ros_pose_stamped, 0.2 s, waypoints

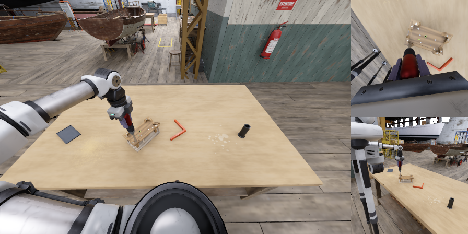R 623 230 257, 0 0 -100, 99 -15 0, 36. Base. Head 0 46. Camera 250 0 680, 69 0 -72, 0 -100 0
pose: {position: {x: 0.6227, y: 0.2302, z: 0.2573}, orientation: {x: -0.759, y: -0.652, z: 0.001, w: 0.000}}
gripper: {position: 0.0361}
base: {forward: 0.0000, left: 0.0000, turn_left: 0.000}
head: {pan: -0.001, tilt: 0.804}

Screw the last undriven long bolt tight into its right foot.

pose: {position: {x: 0.6227, y: 0.2302, z: 0.2534}, orientation: {x: -0.759, y: -0.651, z: 0.003, w: -0.001}}
gripper: {position: 0.0000}
base: {forward: 0.0000, left: 0.0002, turn_left: 0.000}
